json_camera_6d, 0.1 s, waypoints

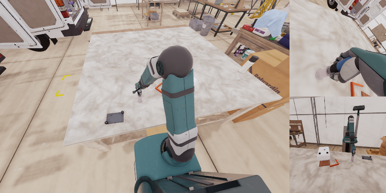R -46 -35 849, 7 63 77, -42 -68 60, 28, tips 15 25 124, 24 68 126, 6 68 125. Base. Camera 800, 0 -59 -80
{"arm": {"position": [-0.046, -0.035, 0.849], "rotation": [-0.906, 0.362, -0.221, -0.419, -0.684, 0.597], "gripper": 0.028, "thumb": [0.015, 0.025, 0.124], "index": [0.024, 0.068, 0.126], "middle": [0.006, 0.068, 0.125]}, "base": [0.000, 0.000, 0.000]}

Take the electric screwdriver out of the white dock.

{"arm": {"position": [-0.046, -0.050, 0.830], "rotation": [-0.907, 0.362, -0.217, -0.417, -0.687, 0.596], "gripper": 0.013, "thumb": [0.018, 0.054, 0.114], "index": [0.022, 0.054, 0.121], "middle": [0.005, 0.054, 0.120]}, "base": [0.000, 0.000, -0.001]}
